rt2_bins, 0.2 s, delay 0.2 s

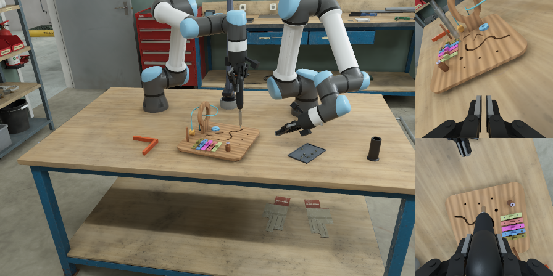R 456 118 287, 0 2 -100, 91 -42 -1, 30. L 480 303 88, -16 -83 -54, -82 41 -39, 6. Camera 1915 318 796, -87 -21 -46, -21 98 -5

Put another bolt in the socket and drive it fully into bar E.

0 134 96 119 129 129 111 194 138 137 125 154 98 96 231
